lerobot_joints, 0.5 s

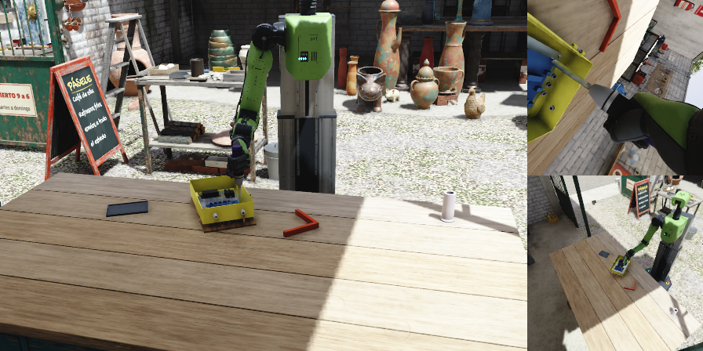R joints 2 14 100 -26 -78, 601 -292 958, 74 -65 -17, 63 76 -16, 0, tips 37 65 102, 20 36 71, 6 34 71, -9 30 66. Torso joints 777. Base. Camera 2258 -76 1590, -93 -5 -37, -4 100 -3
{"j1.pos": 2.1, "j2.pos": 13.7, "j3.pos": 100.3, "j4.pos": -26.3, "j5.pos": -77.7, "grip.pos": 0, "thumb_x.pos": 36.6, "thumb_y.pos": 65.1, "thumb_z.pos": 102.0, "index_x.pos": 19.8, "index_y.pos": 35.6, "index_z.pos": 71.3, "middle_x.pos": 5.6, "middle_y.pos": 34.4, "middle_z.pos": 70.5, "ring_x.pos": -8.9, "ring_y.pos": 30.3, "ring_z.pos": 66.4, "t1.pos": 776.7, "forward.pos": 0.0, "left.pos": 0.0, "turn_left.pos": 0.0}

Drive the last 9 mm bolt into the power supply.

{"j1.pos": 2.2, "j2.pos": 13.9, "j3.pos": 98.9, "j4.pos": -25.0, "j5.pos": -77.9, "grip.pos": 0, "thumb_x.pos": 33.5, "thumb_y.pos": 70.8, "thumb_z.pos": 98.2, "index_x.pos": 21.7, "index_y.pos": 42.5, "index_z.pos": 54.3, "middle_x.pos": 5.6, "middle_y.pos": 42.4, "middle_z.pos": 56.5, "ring_x.pos": -9.7, "ring_y.pos": 40.4, "ring_z.pos": 50.4, "t1.pos": 776.5, "forward.pos": 0.0, "left.pos": 0.0, "turn_left.pos": 0.0}
